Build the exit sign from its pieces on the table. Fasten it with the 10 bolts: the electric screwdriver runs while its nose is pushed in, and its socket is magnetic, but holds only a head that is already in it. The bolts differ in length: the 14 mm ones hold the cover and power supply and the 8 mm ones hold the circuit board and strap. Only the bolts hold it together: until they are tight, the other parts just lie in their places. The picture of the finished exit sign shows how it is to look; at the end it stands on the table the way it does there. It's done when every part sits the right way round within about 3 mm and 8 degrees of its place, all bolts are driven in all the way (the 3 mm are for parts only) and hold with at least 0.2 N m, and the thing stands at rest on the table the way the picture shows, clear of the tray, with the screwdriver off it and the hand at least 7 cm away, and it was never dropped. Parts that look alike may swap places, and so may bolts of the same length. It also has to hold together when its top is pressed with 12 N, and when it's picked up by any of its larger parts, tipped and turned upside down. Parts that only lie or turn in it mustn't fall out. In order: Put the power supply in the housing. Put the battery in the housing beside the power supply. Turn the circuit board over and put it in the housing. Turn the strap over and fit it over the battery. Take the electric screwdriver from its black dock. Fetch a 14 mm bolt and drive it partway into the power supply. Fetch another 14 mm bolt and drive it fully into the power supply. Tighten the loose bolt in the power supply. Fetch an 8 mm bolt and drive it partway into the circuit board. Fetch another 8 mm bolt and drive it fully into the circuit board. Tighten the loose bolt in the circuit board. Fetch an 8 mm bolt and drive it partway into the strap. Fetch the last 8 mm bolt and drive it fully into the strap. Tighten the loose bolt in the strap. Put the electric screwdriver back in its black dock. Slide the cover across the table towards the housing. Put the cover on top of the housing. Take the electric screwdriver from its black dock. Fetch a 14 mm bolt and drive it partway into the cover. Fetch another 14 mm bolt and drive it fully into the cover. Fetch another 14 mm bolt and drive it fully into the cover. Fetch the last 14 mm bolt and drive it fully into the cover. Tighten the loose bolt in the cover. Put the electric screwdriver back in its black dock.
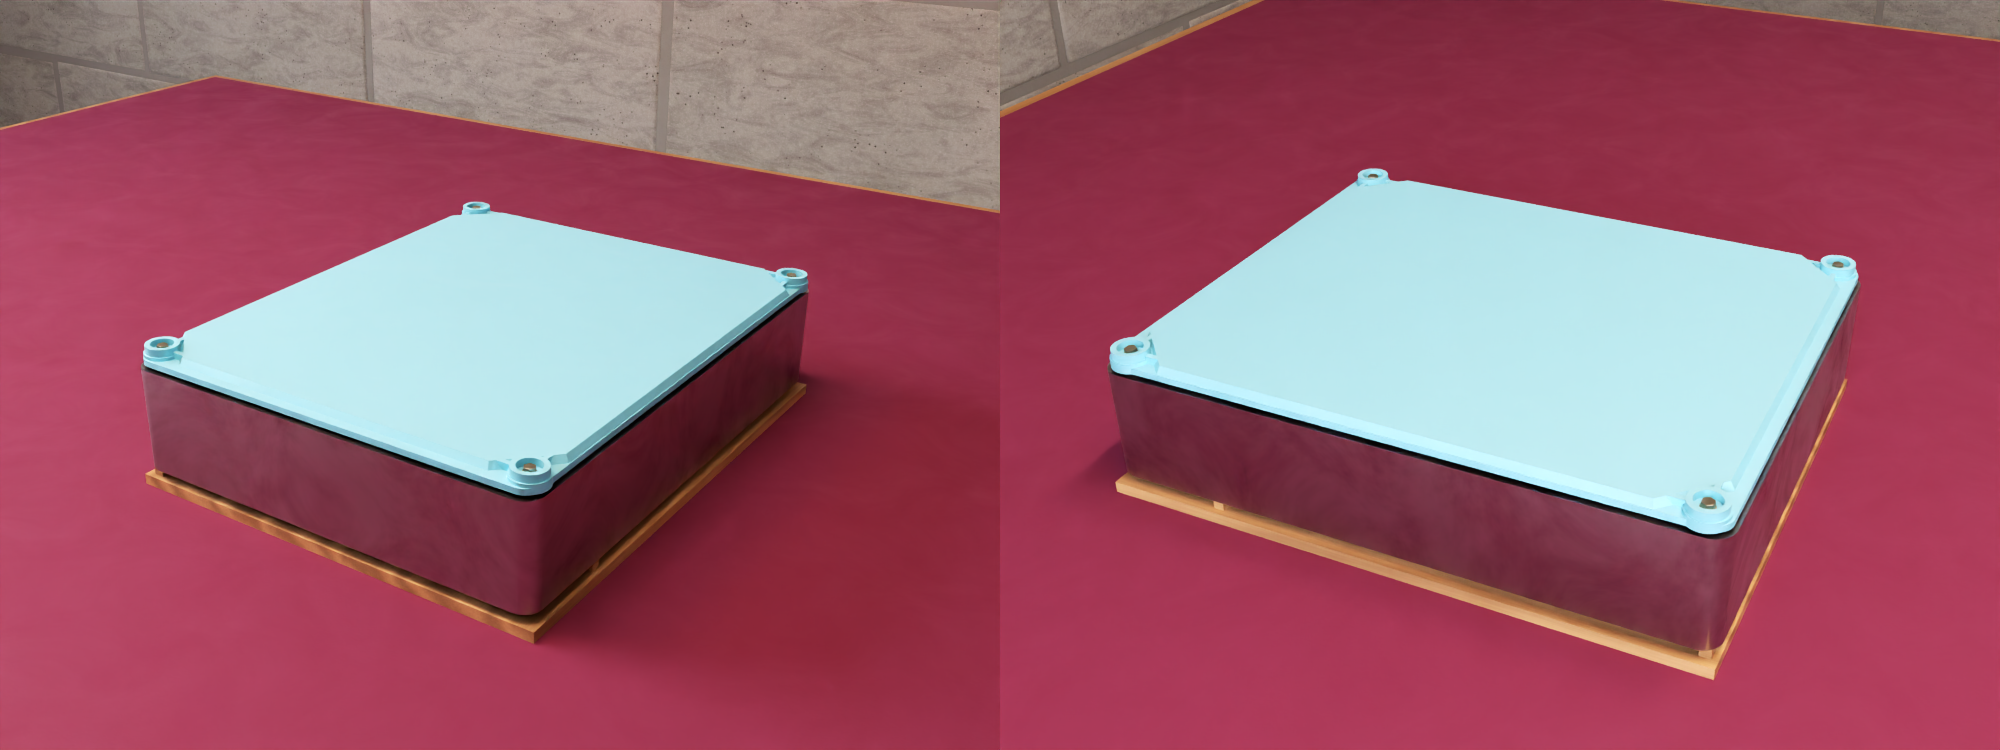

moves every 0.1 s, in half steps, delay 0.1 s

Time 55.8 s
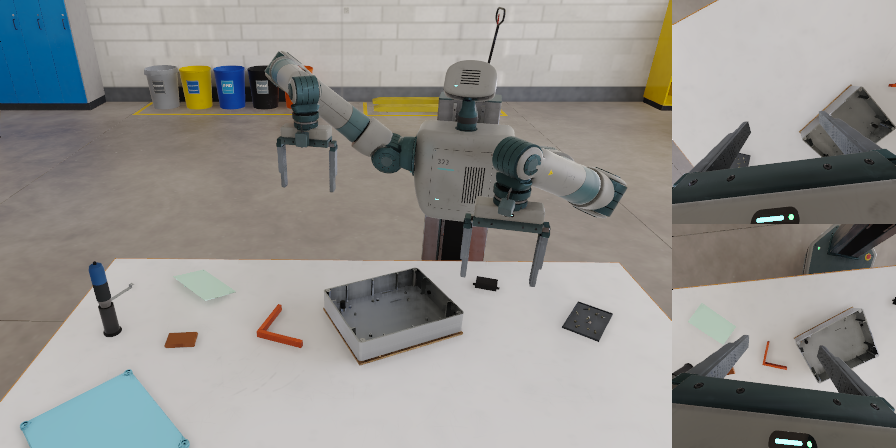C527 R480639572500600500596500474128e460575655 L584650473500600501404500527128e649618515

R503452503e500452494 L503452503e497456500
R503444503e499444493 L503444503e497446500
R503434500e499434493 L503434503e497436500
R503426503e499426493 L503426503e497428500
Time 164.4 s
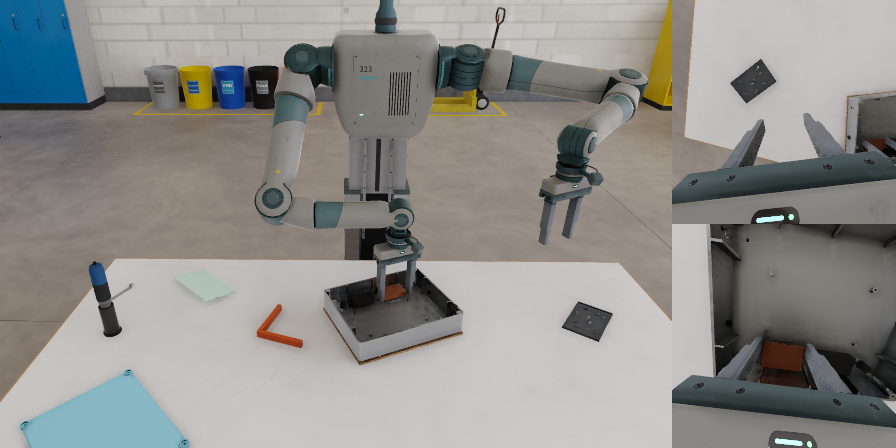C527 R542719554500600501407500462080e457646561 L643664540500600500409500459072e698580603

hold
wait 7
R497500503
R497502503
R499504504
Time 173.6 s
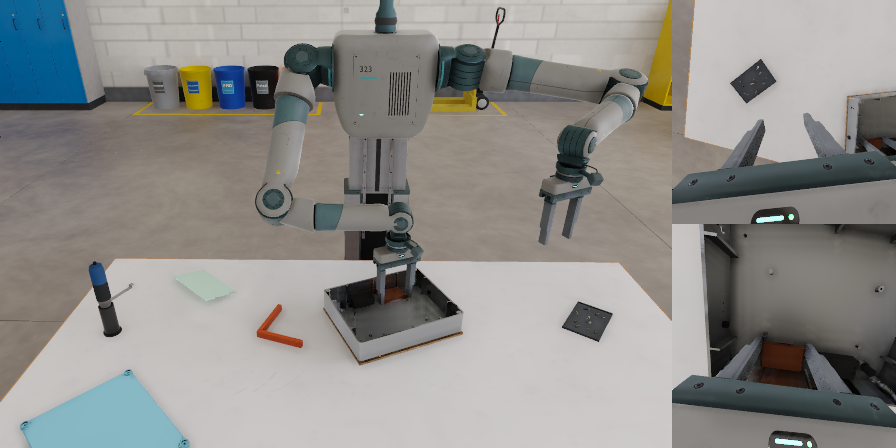C527 R542721554500600501407500462080e458647562 L643664540500600500409500459072e698580603

R499498504500500500506
hold
hold
R499498501
R497480500
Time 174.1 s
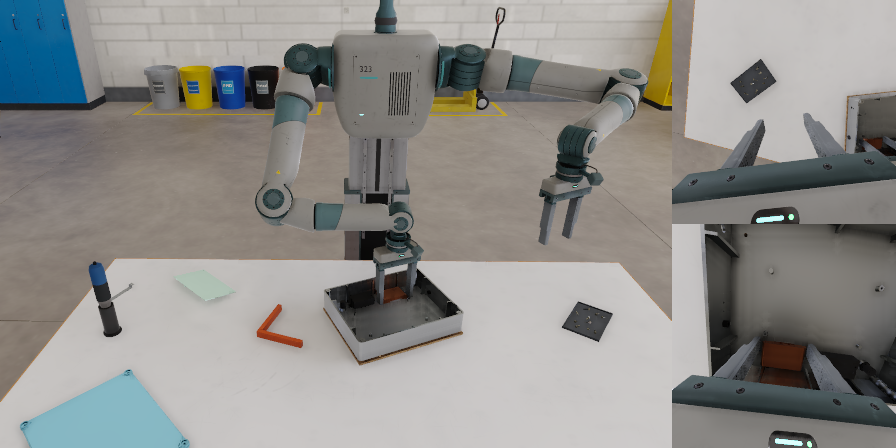C527 R542721555500600501407500462086e458647562 L643664540500600500409500459072e698580603

R496456501
R493422501501504501500
R490398504504508504471
R466396503509518511500e494460463
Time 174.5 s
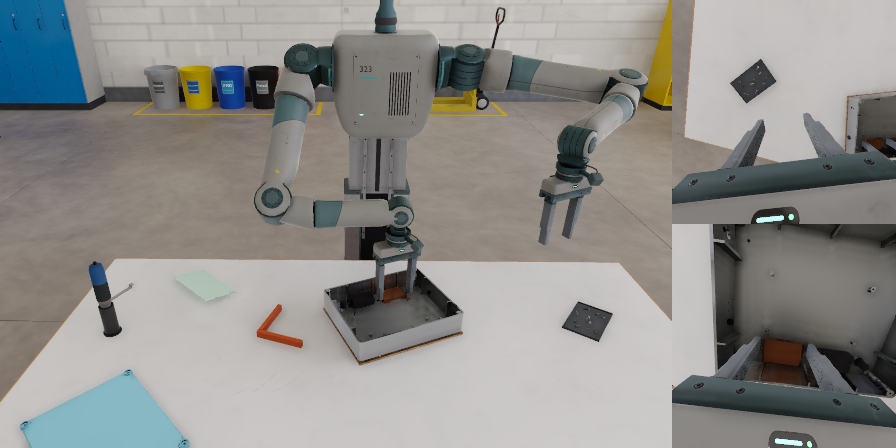C527 R542715555500600501407500463086e457645560 L643664540500600500409500459072e698580603

R435410500514528517500e476436448
R404428495517536523500e453410437
R385440491517538525500e439398437
R377448488516538527500e432404452
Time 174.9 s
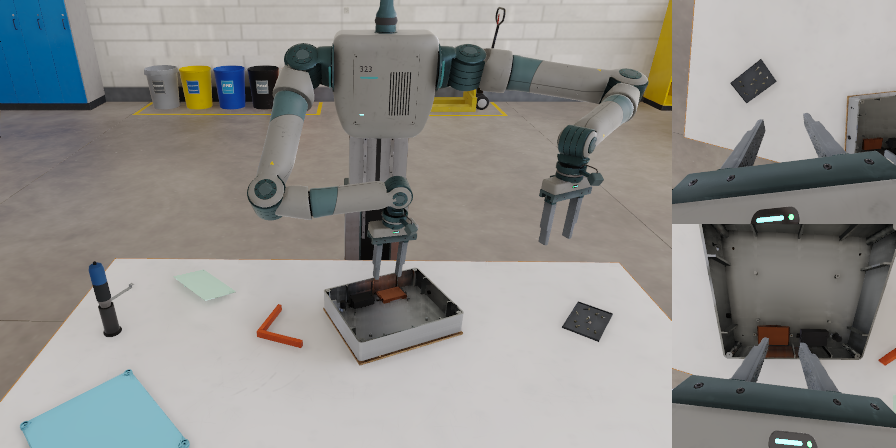C527 R533700554493599508403495475057e453636553 L643664540500600500409500459072e698580603

R373454490516538527500e429410464
R370466490514538528500e429420478
R367478490513538530500e431424485
R366490491512538531500
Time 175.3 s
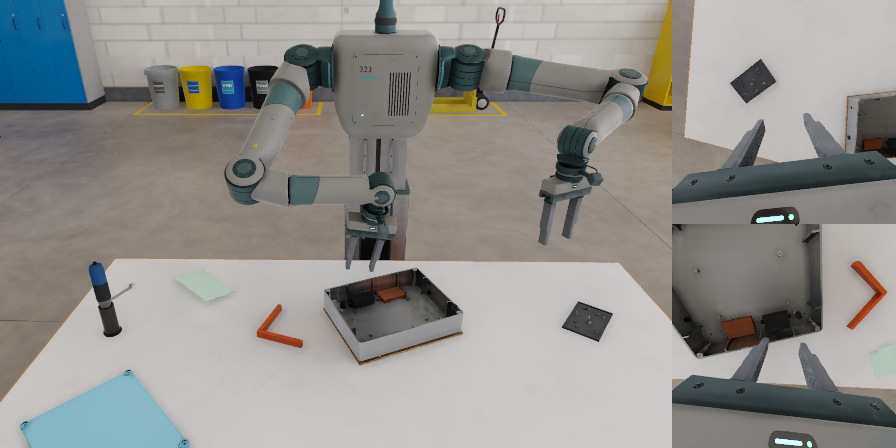C527 R515693552482597517402483493057e441621546 L643664540500600500409500459072e698580603

R366496491510536530500e436450505
R368498491509536531500e443446503
R368496488507534532500
R370494487507534532500e456454505
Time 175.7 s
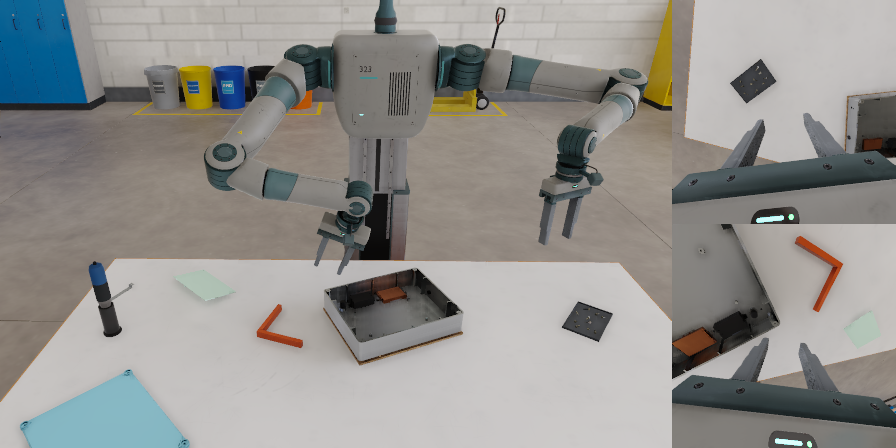C527 R491691550470591529408464515057e430611546 L643664540500600500409500459072e698580603

R370494487506532534500e460450500
R368492488504532535500
R368490488503530537500e469448500
R367490490503530537500e473454502
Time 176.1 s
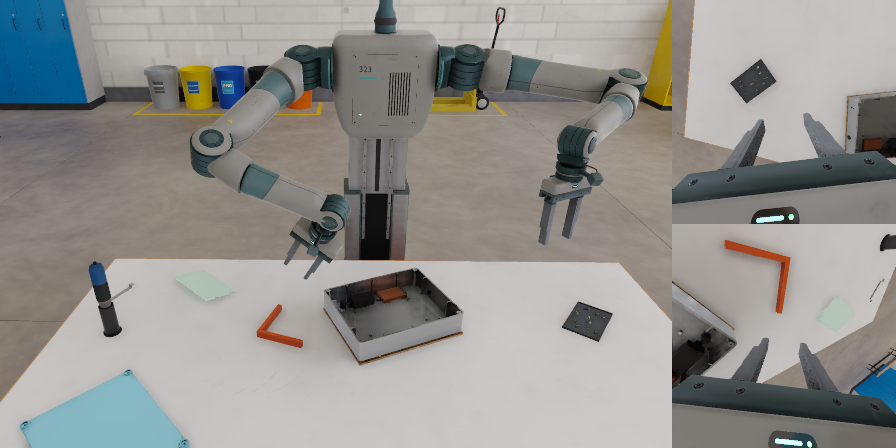C527 R469690547460583540421447530057e422603547 L643664540500600500409500458072e698580603

R366492488502528538500
R368502488502528538500
R371512488500526540500
R375520487499524541500
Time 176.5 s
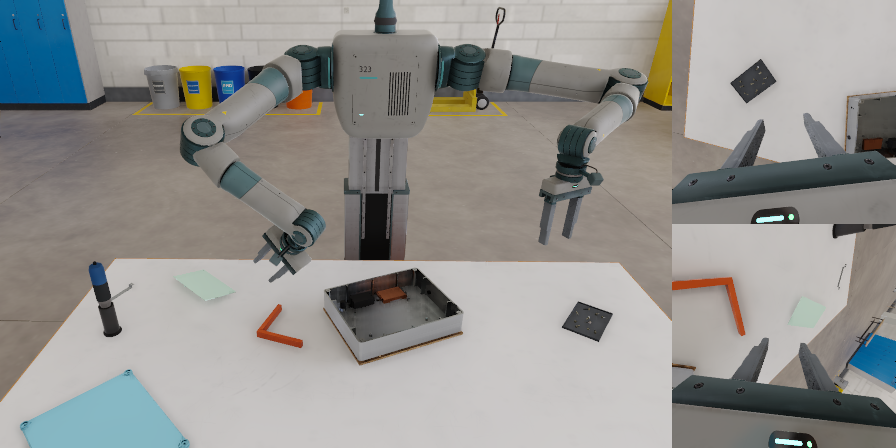C527 R447689545451572549441431542057e417597548 L643664540500600500409500459072e698580603

R377526485497524542500
R383536488496522541500
R391548494497520540500
R417560505497514531500
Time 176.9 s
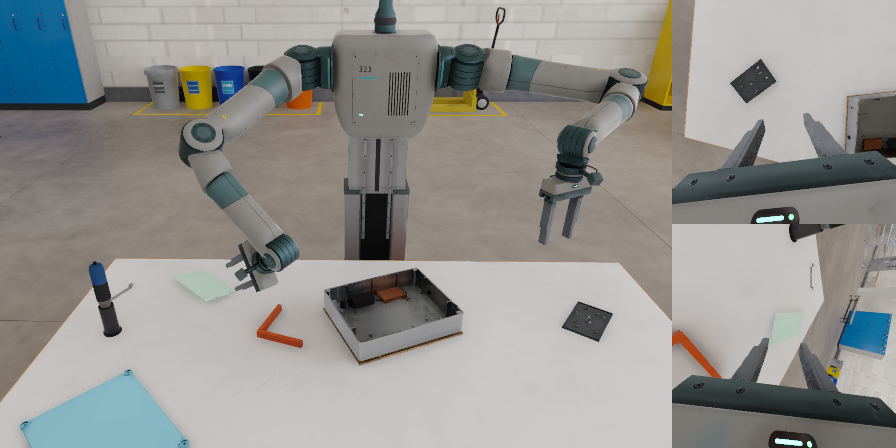C527 R426694542443559557466420549057e416600550 L643664540500600500409500459072e698580603

R444570512497506520500
R470564516
R485550513
R492530509
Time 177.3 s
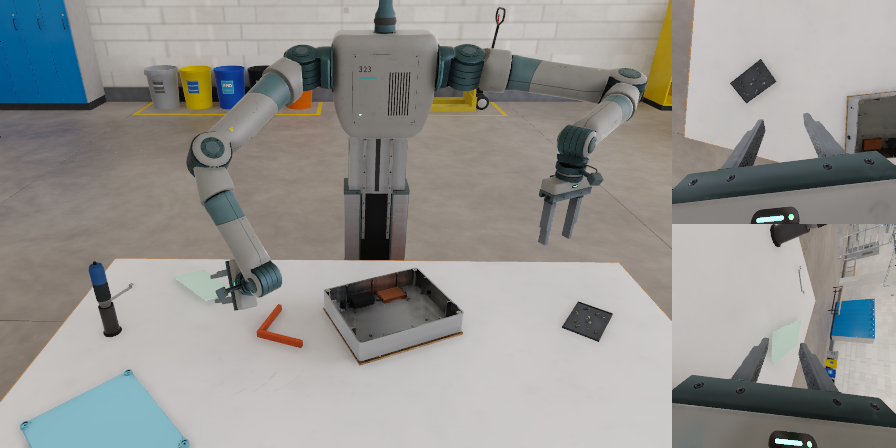C527 R415705543439551560481417552057e420609551 L643664540500600500409500459072e698580603

R496518504
hold
R499504501
hold
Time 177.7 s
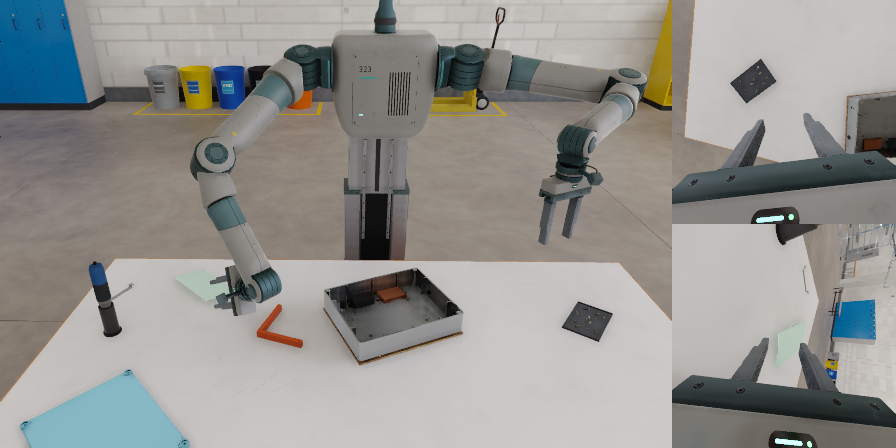C527 R414709544439552560480417552057e421612551 L643664540500600500409500459072e698580603

hold
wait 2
R500498503500502500500
hold
hold
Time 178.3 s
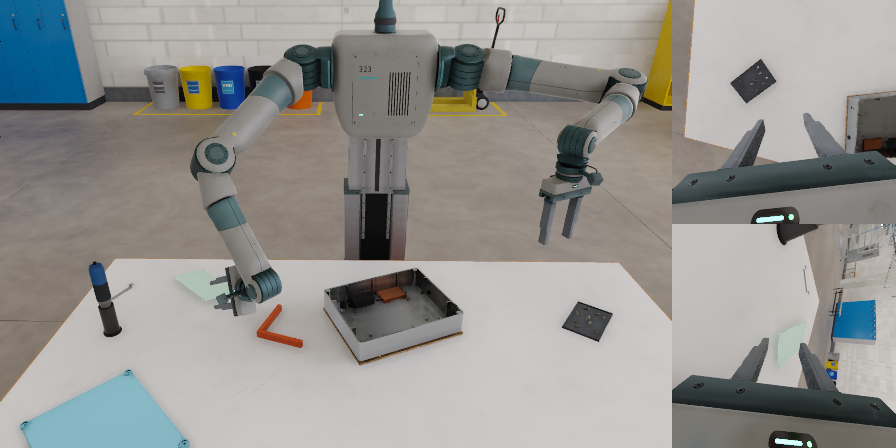C527 R414709544439552560480417552057e421612551 L643664540500600500409500459072e698580603

hold
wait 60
R496504504500500500460
R489514511500500500460
R482524521500500500470
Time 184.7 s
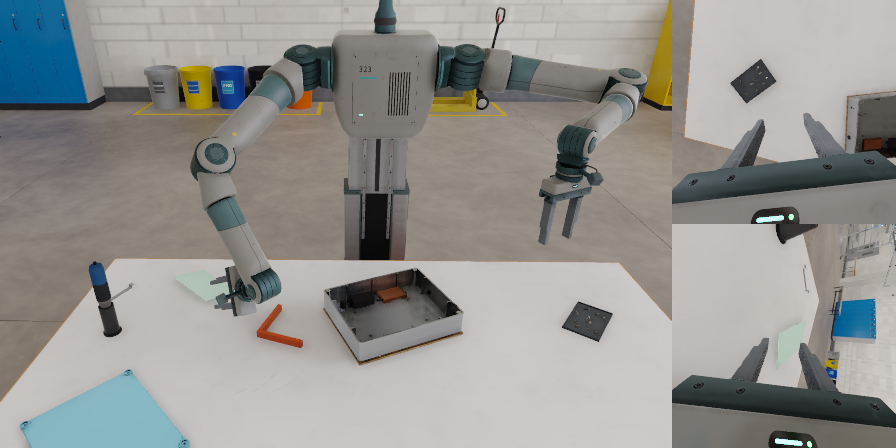C527 R414709544439552560481417552045e421612551 L643664540500600500409500459072e698580603

R478528526
R476530527
R473528527
R473526530
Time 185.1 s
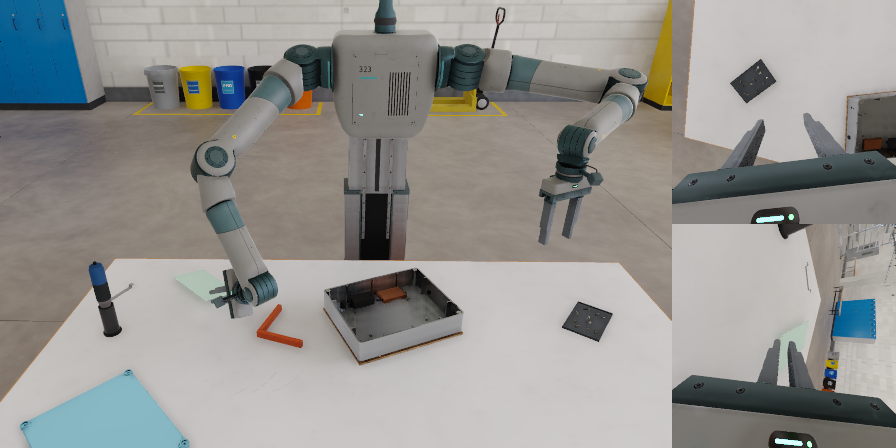C527 R411713547439551560481417552015e421615553 L643664540500600500409500459072e698580603

R476520527
R480514520
R483510514
R486510511
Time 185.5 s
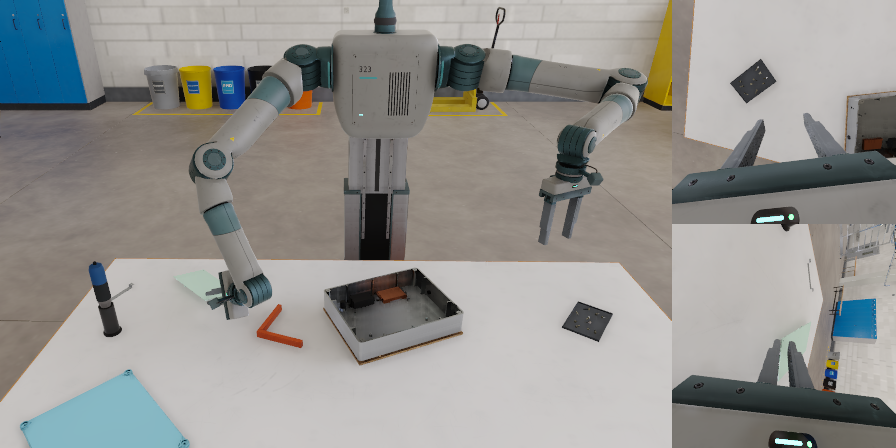C527 R407717551439551560481417552015e418616556 L643664540500600500409500459072e698580603

R487510513
R487510513
R490508513
R490506510
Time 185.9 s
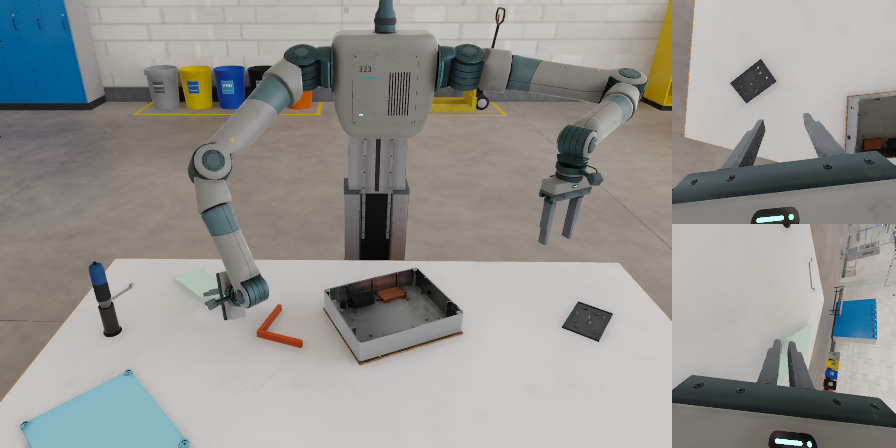C527 R404719553439551560481417552015e418617557 L643664540500600500409500459072e698580603

R492504509
hold
R496500504
hold
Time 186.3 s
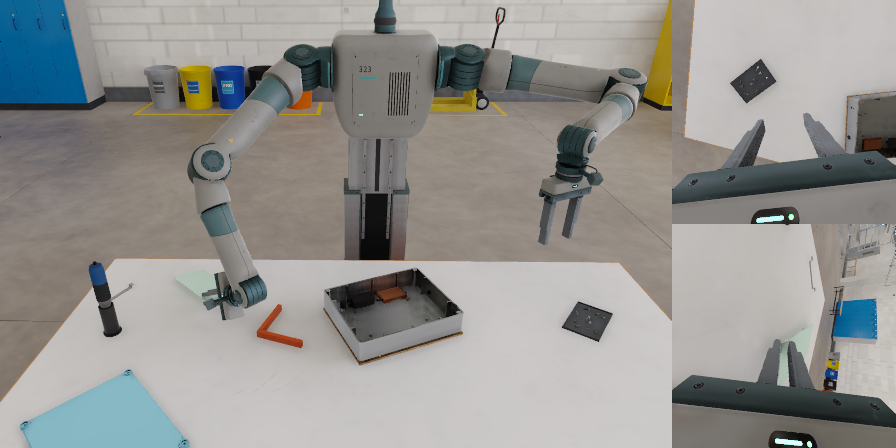C527 R403720554439551560481417552015e417618558 L643664540500600500409500459072e698580603

hold
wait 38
R500500503500500500497
hold
R500500503500500500497
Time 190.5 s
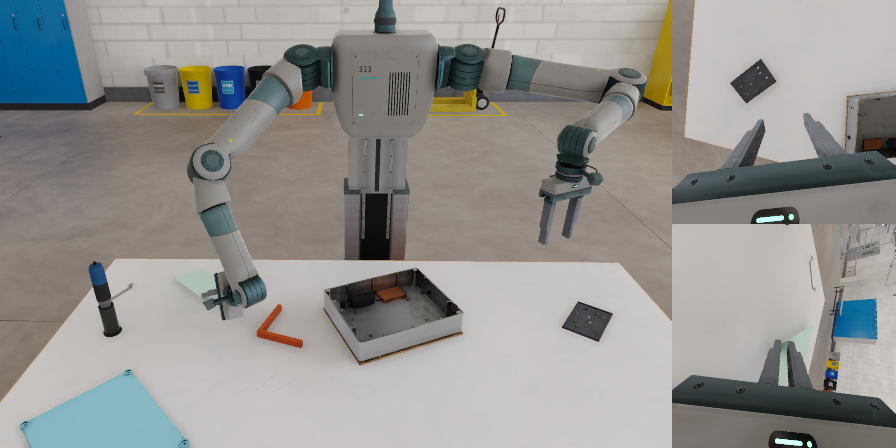C527 R403720555439552560481417552012e417618558 L643664540500600500409500459072e698580603

hold
R499498501500500500497
hold
hold
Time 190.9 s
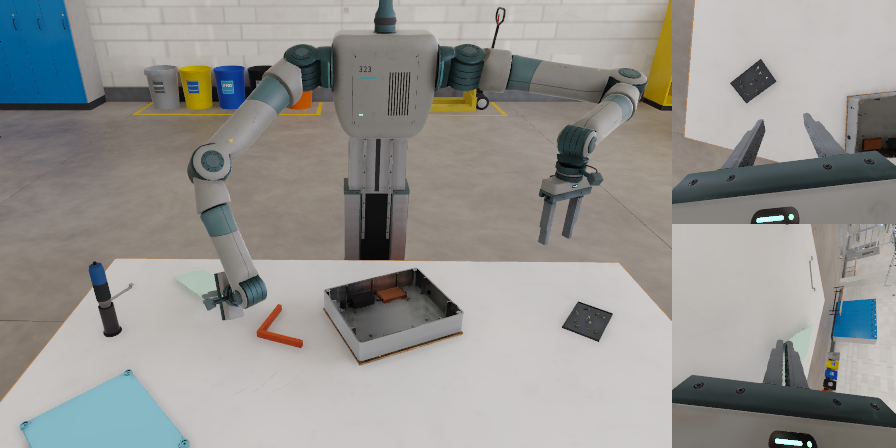C527 R403720555439551560481416552005e417618558 L643664540500600500409500459072e698580603

R499498501
R499494501
R499486501497498500508
R499480501e489478494
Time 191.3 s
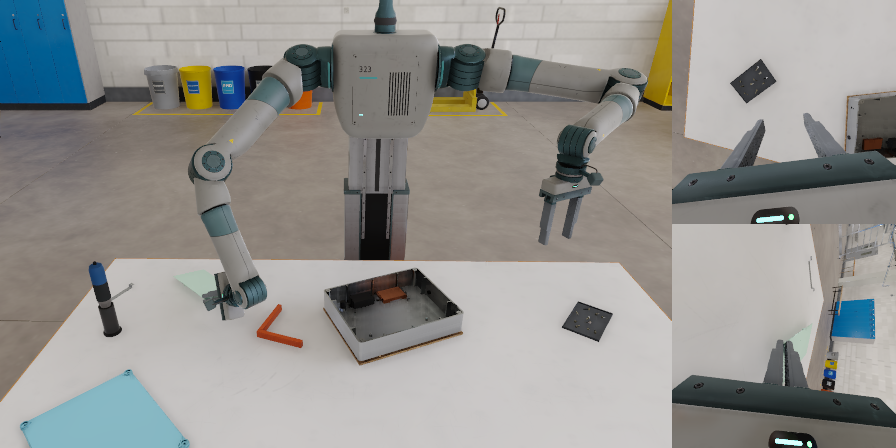C527 R403720555439551561481416551005e417618558 L643664540500600500409500459072e698580603

R499474501
R501468501
R500460500
R499458501
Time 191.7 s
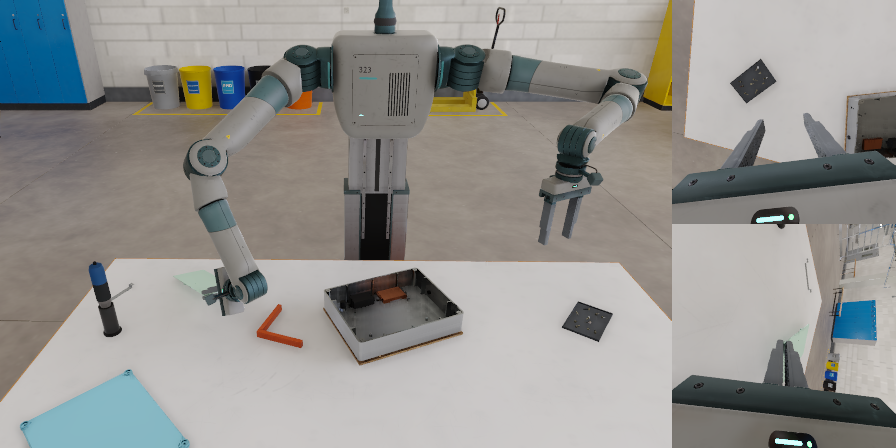C527 R403716555438551560481417552005e415614557 L643664540500600500409500459072e698580603

R499468501500502500508
hold
R499492501500502500508
R499498501
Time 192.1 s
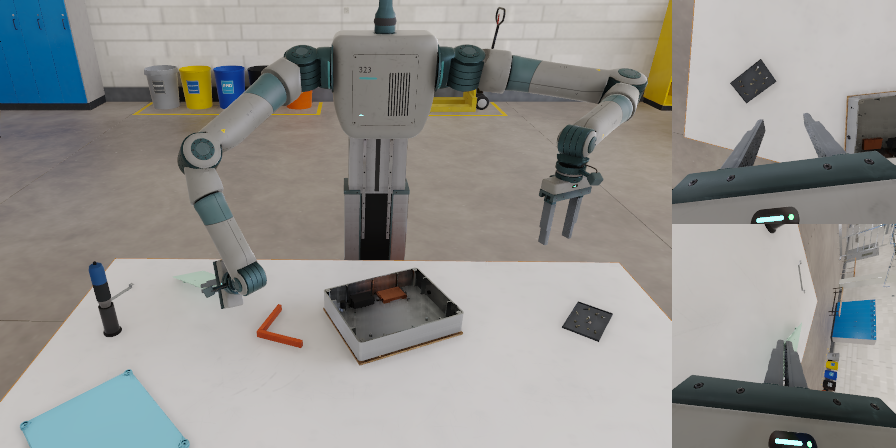C527 R403710555439551560481417552004e412610557 L643664540500600500409500459072e698580603

hold
hold
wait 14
R499486501499500499504 L493494501500504500503
R500462503 L482488499500514500500
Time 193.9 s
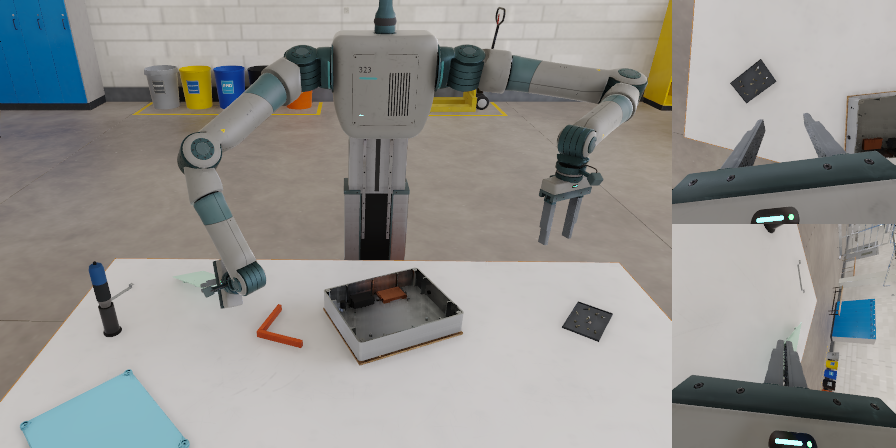C527 R403710554439551560481417552003e412610557 L643664540500600500409500459072e698580603

R501432501500500497500 L467478493500526500496
R504406501503500494500 L452470489500538500500
R516396501511504486504 L441464486500546500500
R541406498525510469500 L432460484500552500500
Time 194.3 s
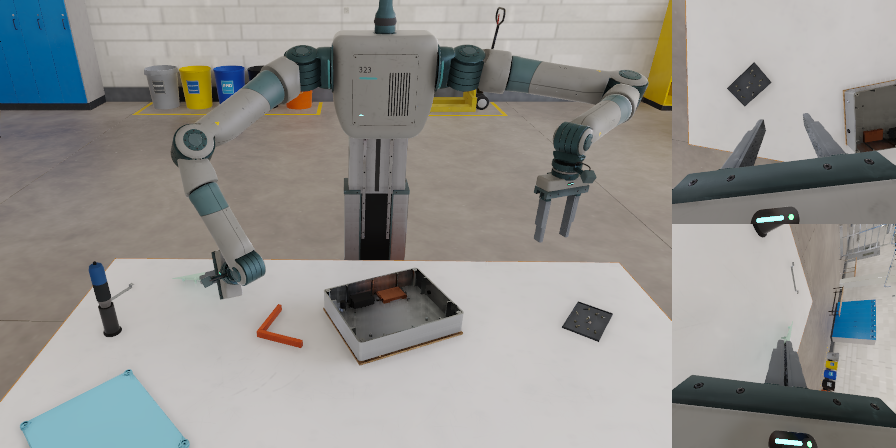C527 R403701555439552560480417552002e407603558 L639661539500600500405500470070e697581600

R562422497538514450504 L431458482500554500500
R578432492542518437500e515468476 L429458481500554500500
R585436491541518433500 L429458484500556500500
R588440488535518430500e524470470 L428456482500556500500
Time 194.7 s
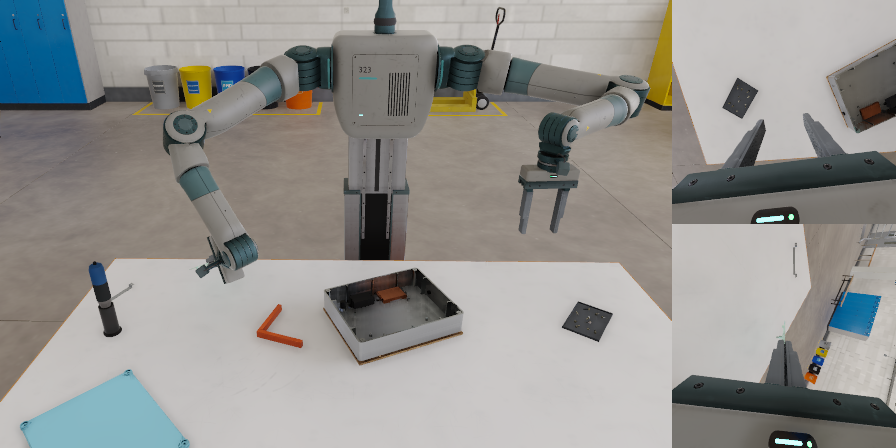C527 R412687554456553573462416539001e404596558 L627655536500600500400500500070e693582590

R588444488531518426500 L428456482500556500500
R586444487524520425500e510490487 L428454482500554500500
R588446485518520422500e506490491 L428456482500554500500
R586448484511522424500 L428456482500556500500
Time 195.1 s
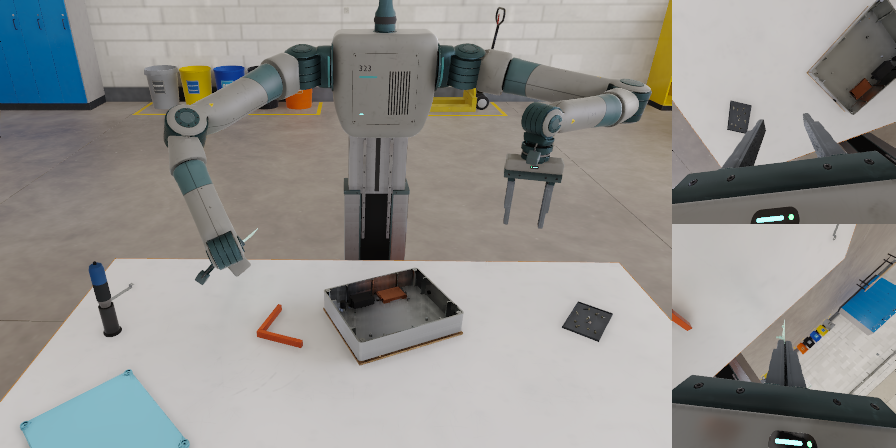C527 R427677551487550586433432529001e406592555 L616648532500600500406500533070e687582578

R588448480505522421500 L429458484500556500500
R588448480501524422500 L429456484500556500500e449484430
R586452478495524422500 L429456484500554500500
R583454478490526425500 L429456484500554500500
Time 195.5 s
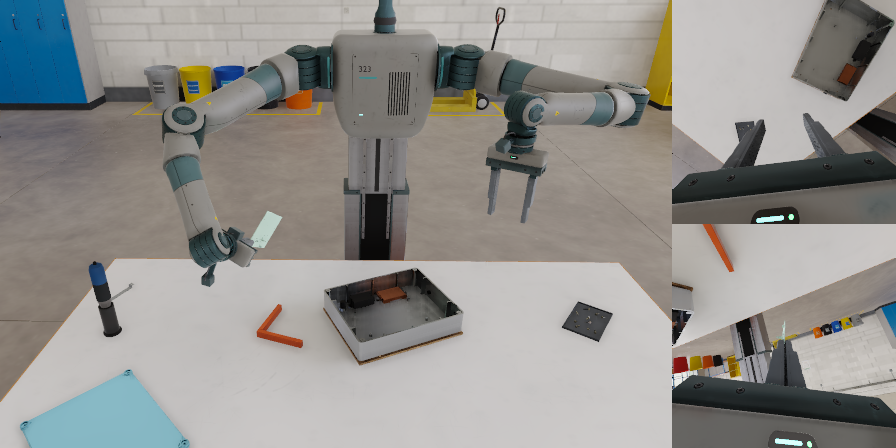C527 R442669548519544588413466536001e405592556 L604641529500600500421500561070e679581566

R583460478484528425500 L431458485500556500500
R585464477478530428500 L429456484500556500500
R585468477471532429500e472524537 L431456485500556500500
R585470474467534434500 L429458484500554500500
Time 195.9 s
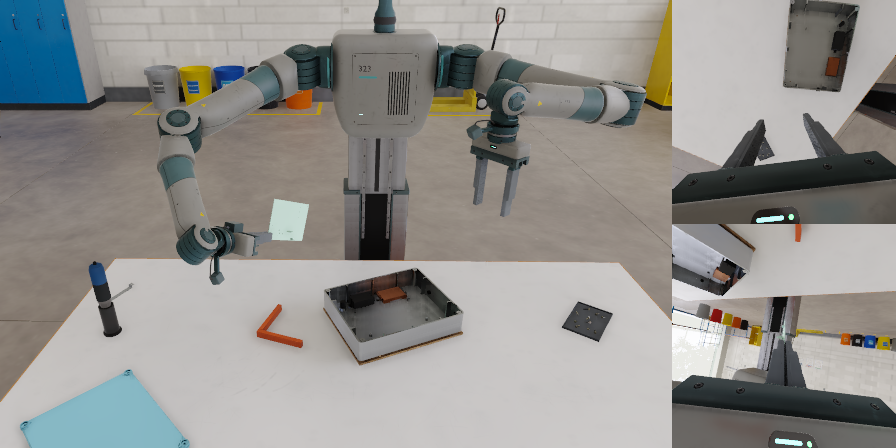C527 R456662544550535579414508550001e400595562 L592633525501600500445500584070e670577555

R585472474464536437500 L429458484499554501500
R585474471459536439500 L428460485499556501500
R582478471454538444500 L429458484499556501500
R579482468452540449500 L429460484500556500500e433460454
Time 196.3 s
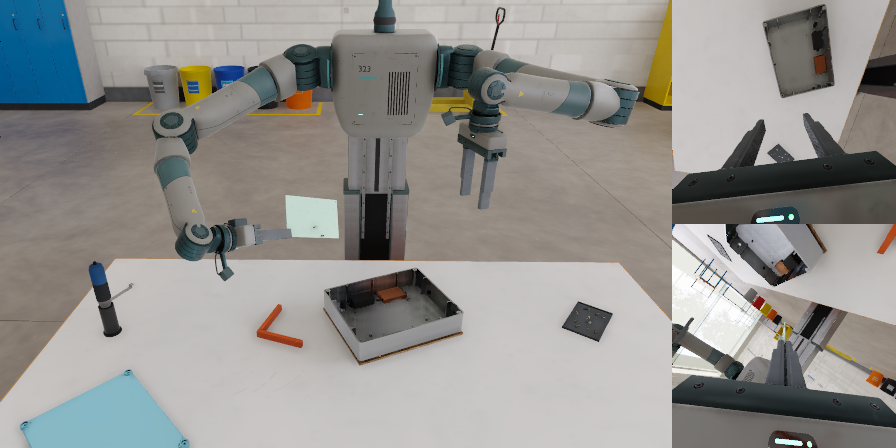C527 R470657539575526561436549559001e395599569 L580627522500600500475500597070e660574546

R579486468449544452500e474546564 L429464486500554500500e435448458
R578488467446546458500 L426476492500550500500
R578494467443546464500 L422492499500542500500
R576492466440548469500 L418500501499528501500
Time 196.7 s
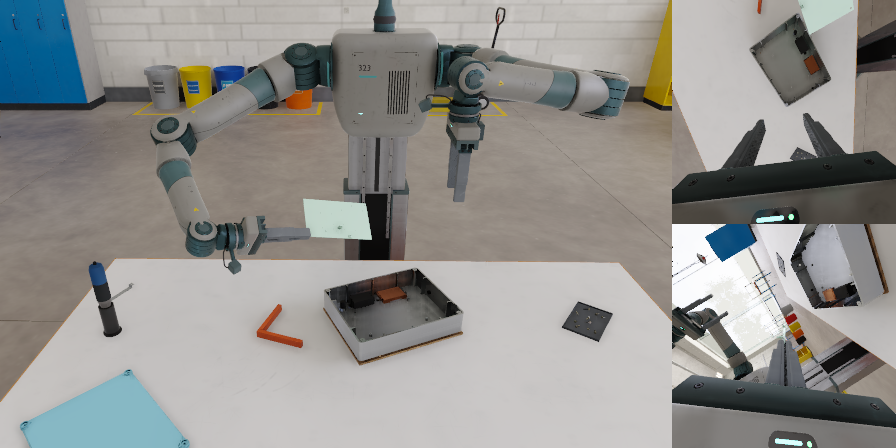C527 R483655533593515534468580551001e390606580 L568621519501600500506500600070e649567539

R575498467440550475500 L418510501499516501500
R573502468440552481500 L421514501
R579506468443550486500 L426514503
R590510468450544490500 L436512505
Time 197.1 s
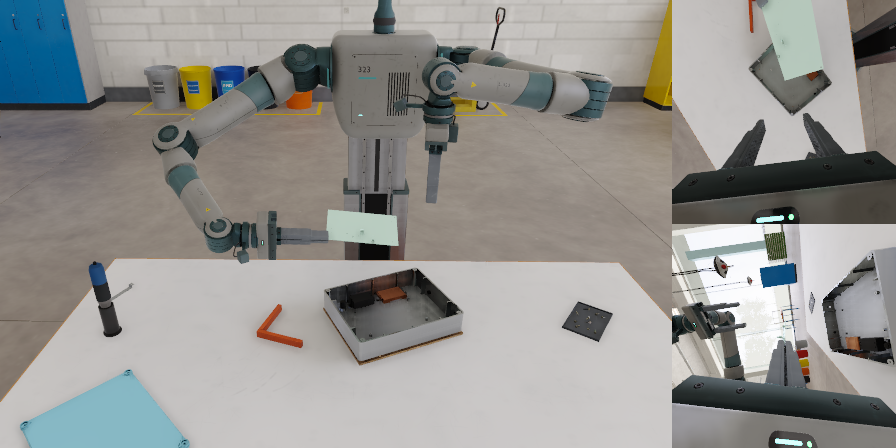C527 R496654527600506504494597525001e388614590 L554622519501600500519500598070e636568532

R597516470463534495500 L448510505
R597518472477522497500 L463508503e463500489
R583518478e548550477 L476504502
R562512485494504500500 L484502502
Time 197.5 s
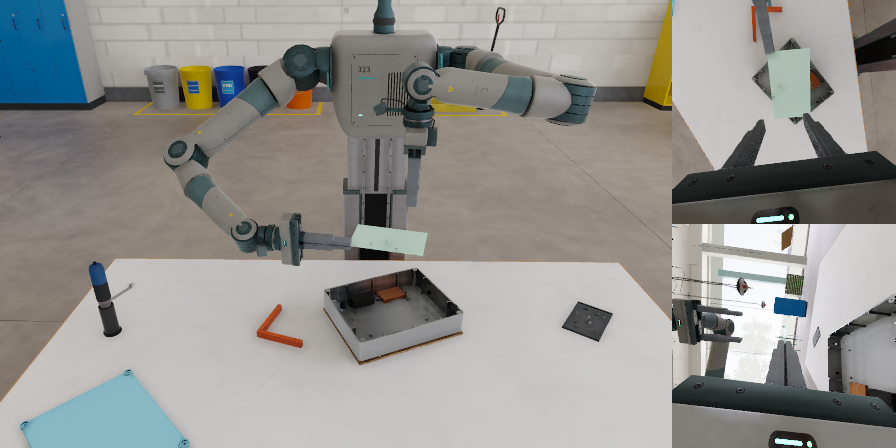C527 R510657522598500482501600502001e393626594 L544624519500600500520500598070e627569529

R540504491 L489498503
R525502497
L496500504
hold
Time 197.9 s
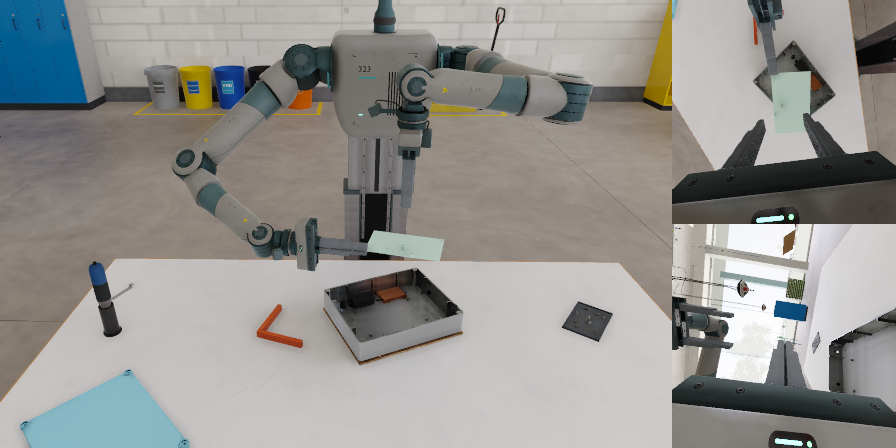C527 R519658519598499480501600499001e398630591 L541625519500600500520500598070e624567528

hold
L503498503
hold
hold
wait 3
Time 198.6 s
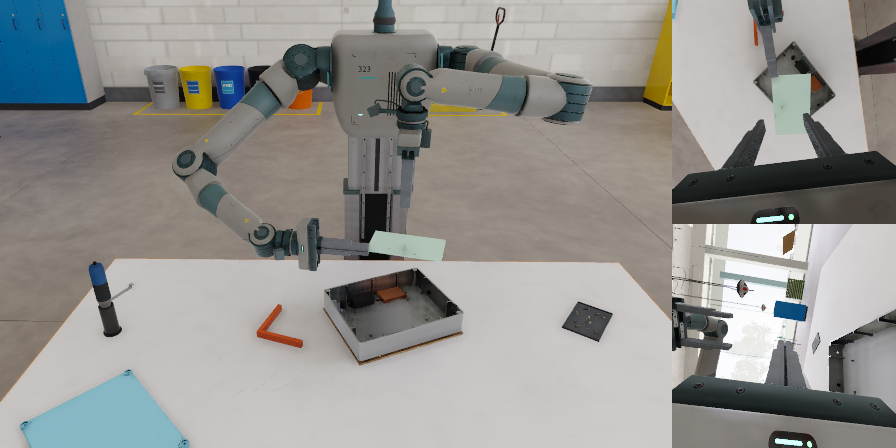C527 R519658519598499480501600499001e398630591 L541625519500600500520500598070e624567528

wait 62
L503502503500500500493
L503520500500504500500
L504542499500506500493
L506562497499510501500
L507572496499512501493
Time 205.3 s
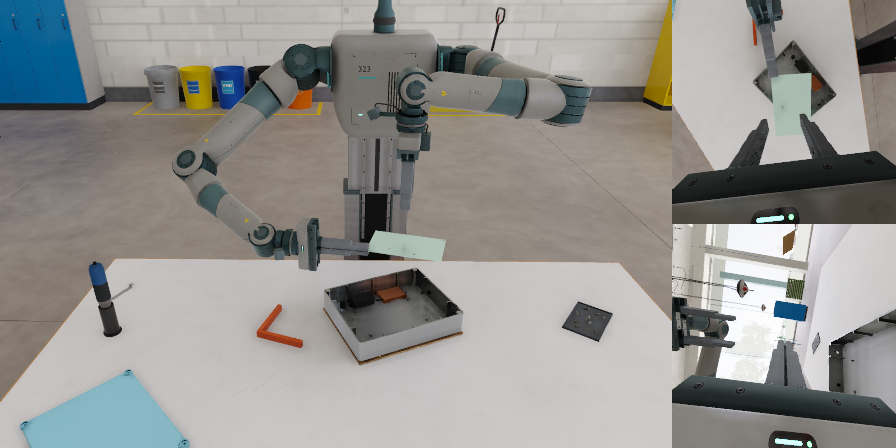C527 R519658519598499480501600499001e398630591 L541628519500600500521500598058e624569528

L506576497499512501500
L504574499499510501493
L503574500
L499572501499504501493
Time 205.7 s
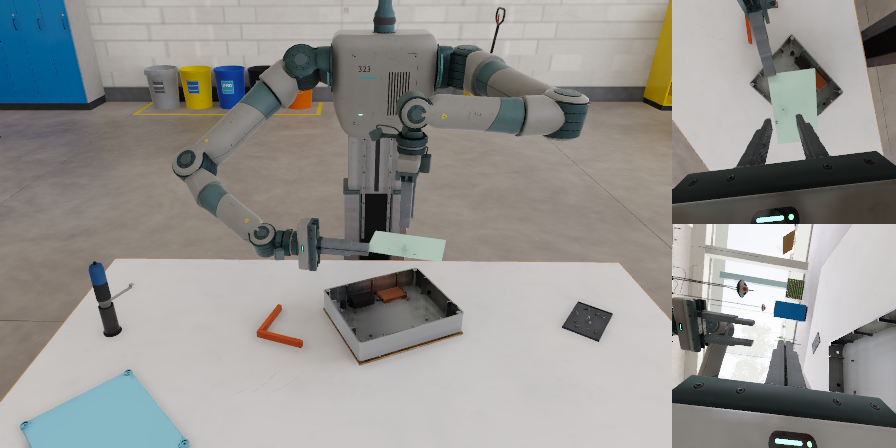C527 R519658519598499480501600499001e398630591 L541640518500600500527500596044e626577529

L499568501
L499562501497500500493
L501546501
L503532503500500500493
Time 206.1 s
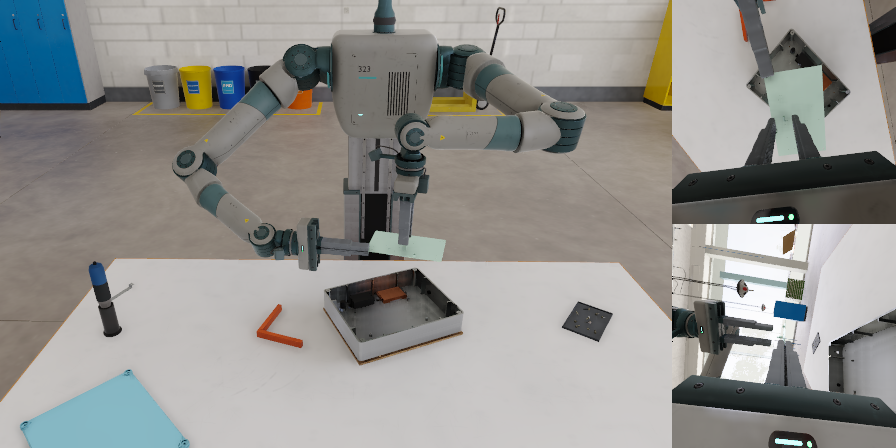C527 R519658519598499480501600499001e398630591 L541652518499600499529501596030e625585530

L503518503
L503510503500500500493
hold
L501502501
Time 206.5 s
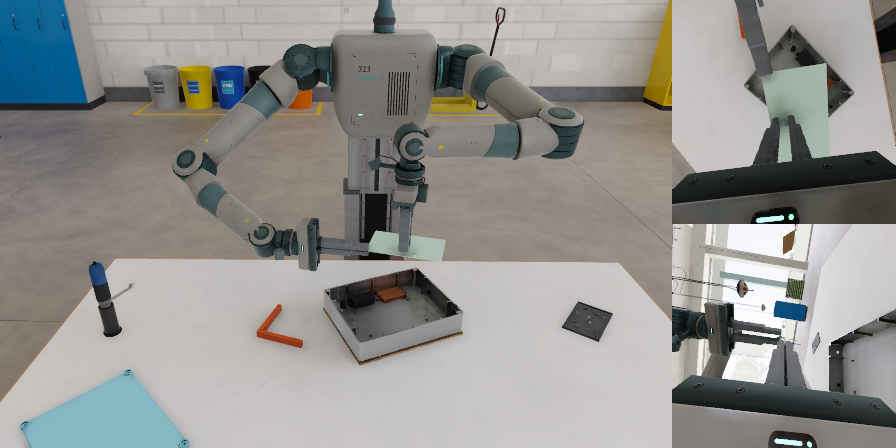C527 R519658519598499480501600499001e398630591 L541657518500600499529501596016e625588530

hold
hold
hold
hold
L503498503500500500496
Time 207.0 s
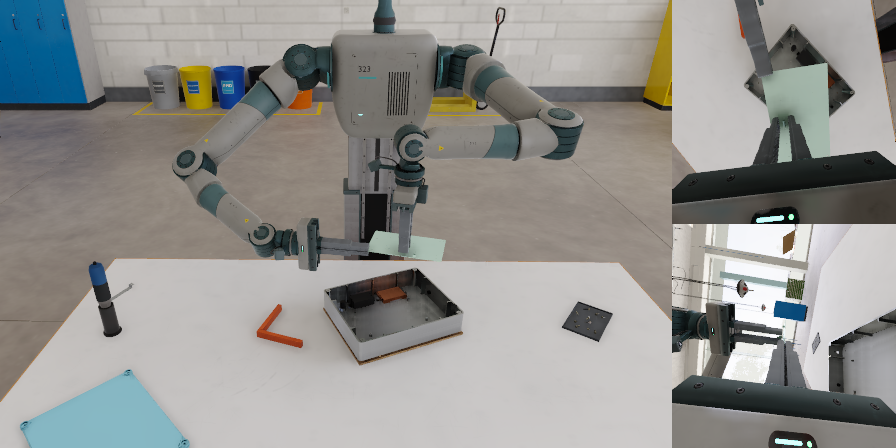C527 R519658519598499480501600499001e398630591 L541657517500600499529501596016e625588530

hold
L503498503500500500497
hold
L501498501499500501497
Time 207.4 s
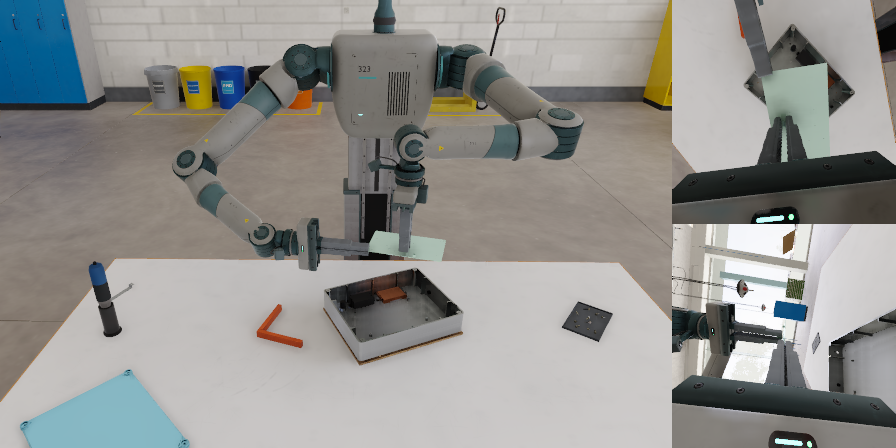C527 R519658519598499480501600499001e398630591 L541657518500600499529501596008e625588530

hold
L501498501500500500497
hold
hold
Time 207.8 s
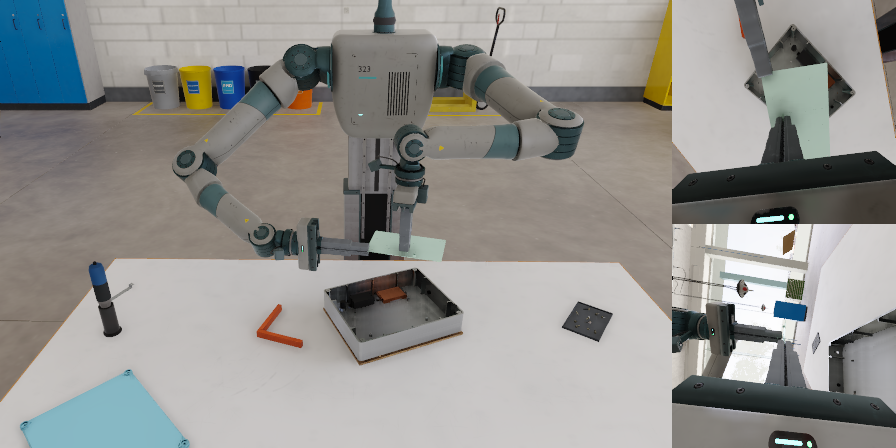C527 R519658519598499480501600499001e398630591 L541657518500600499529501596002e625588530

L501498501500500500505
R503498503500500500500
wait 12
R503498503500500500519
hold
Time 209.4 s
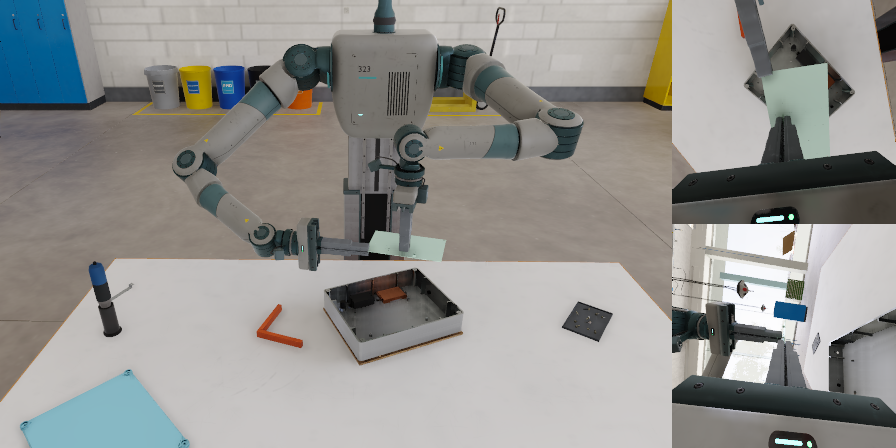C527 R519658519598499480501600500001e398630591 L541657517500600499529501596003e625588530

hold
hold
R496498501
R482498504
R462498510
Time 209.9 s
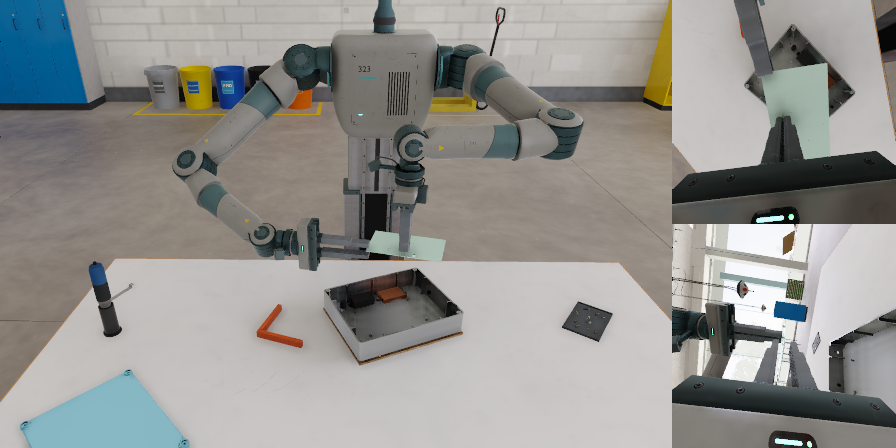C527 R519658519598499480501600500020e398630591 L541657517500600499529501596003e625588530

R441498515
R427498517 L501498504
R427500517
R436498516
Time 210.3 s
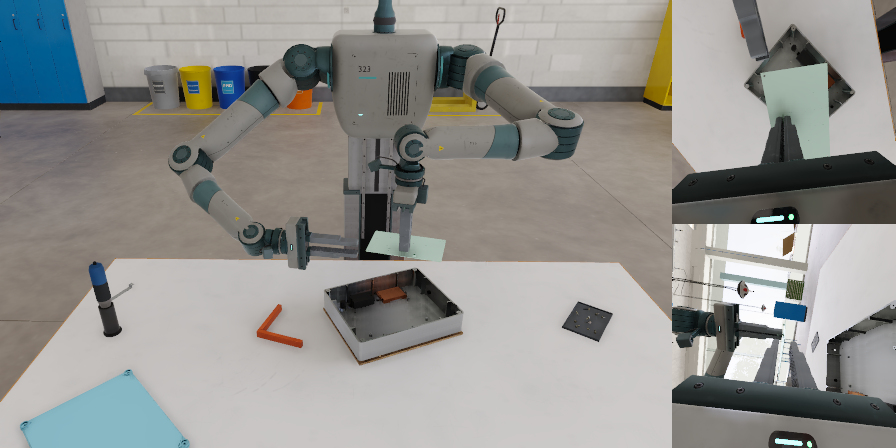C527 R511658521598499480501600500020e394628595 L541657517500600499529501596003e625588530

R462498510
hold
hold
hold
